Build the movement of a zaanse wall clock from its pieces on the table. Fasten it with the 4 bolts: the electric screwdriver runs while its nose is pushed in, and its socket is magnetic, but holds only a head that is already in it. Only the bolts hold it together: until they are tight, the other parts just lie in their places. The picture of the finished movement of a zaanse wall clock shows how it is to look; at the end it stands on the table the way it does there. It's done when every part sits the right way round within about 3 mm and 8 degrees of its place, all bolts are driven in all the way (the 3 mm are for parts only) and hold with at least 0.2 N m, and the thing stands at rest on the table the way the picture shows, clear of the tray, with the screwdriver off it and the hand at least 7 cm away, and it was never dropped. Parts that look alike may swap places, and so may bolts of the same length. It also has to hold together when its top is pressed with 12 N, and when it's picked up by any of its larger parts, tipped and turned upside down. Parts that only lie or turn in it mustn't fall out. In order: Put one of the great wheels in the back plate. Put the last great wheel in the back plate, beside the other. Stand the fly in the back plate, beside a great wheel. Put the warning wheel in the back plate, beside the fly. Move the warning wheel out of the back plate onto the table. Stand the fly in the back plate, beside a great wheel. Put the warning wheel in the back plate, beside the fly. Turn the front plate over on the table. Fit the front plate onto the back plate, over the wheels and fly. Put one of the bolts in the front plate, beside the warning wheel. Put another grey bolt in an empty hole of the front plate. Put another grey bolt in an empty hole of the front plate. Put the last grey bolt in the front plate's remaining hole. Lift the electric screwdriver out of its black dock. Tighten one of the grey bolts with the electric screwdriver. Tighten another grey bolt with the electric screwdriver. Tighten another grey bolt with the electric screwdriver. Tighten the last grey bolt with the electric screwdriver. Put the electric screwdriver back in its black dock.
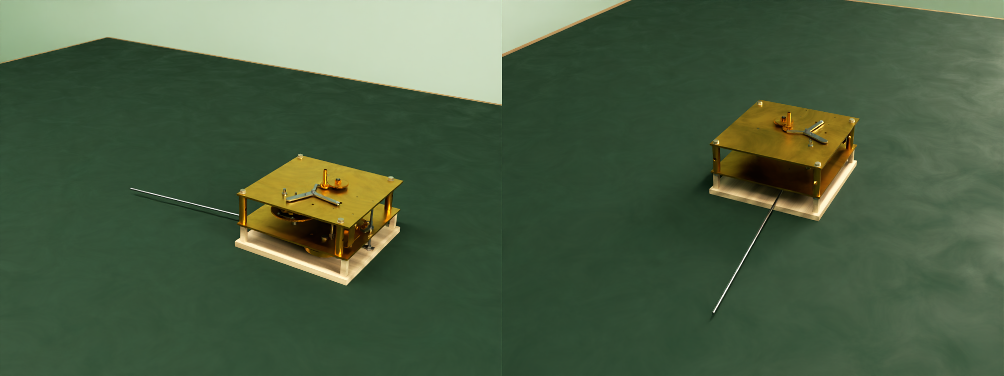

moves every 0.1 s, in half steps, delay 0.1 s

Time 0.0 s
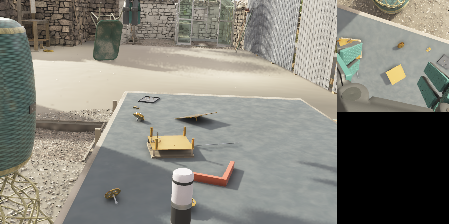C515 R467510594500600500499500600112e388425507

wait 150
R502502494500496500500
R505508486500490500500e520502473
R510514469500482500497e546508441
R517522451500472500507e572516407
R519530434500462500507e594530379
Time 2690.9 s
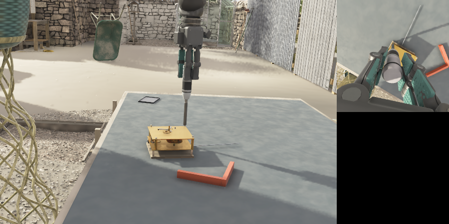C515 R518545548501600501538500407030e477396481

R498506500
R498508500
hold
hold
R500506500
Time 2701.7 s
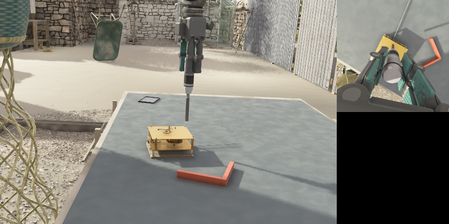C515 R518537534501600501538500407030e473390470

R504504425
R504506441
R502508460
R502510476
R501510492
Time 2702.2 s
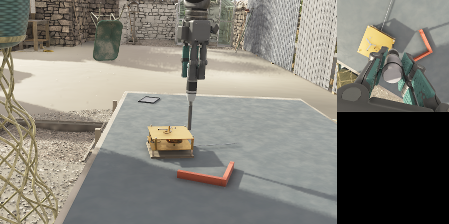C515 R520540517501600501538500407030e470392455

R500506500
hold
hold
hold
hold
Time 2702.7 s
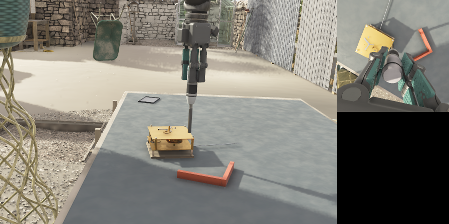C515 R520541517501600501538500407030e470392455

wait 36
R500498502
R504500504
R509502505
R509502507
R507502509
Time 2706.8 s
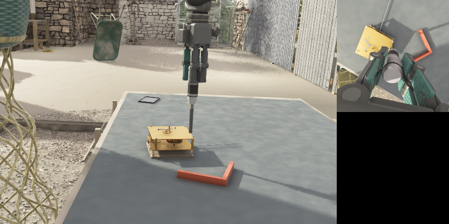C515 R521541517501600501538500407030e471393456

R507500507
R507502507
R505504506
R502506504
R500504502
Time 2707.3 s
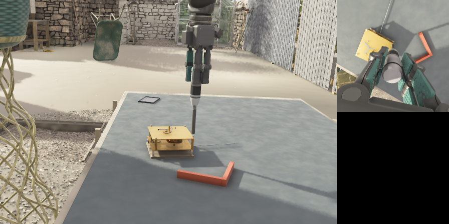C515 R523543519501600501538500407030e472395457

R498504500
R498502500
R500502500
R500502500
R500502500
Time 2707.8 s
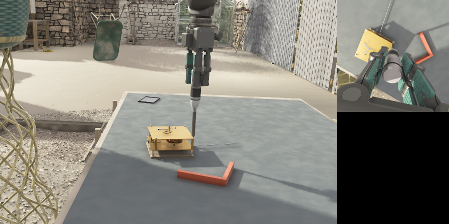C515 R523544519501600501538500407030e473396458

R500502500
R500504502
hold
R500502500
R500504500
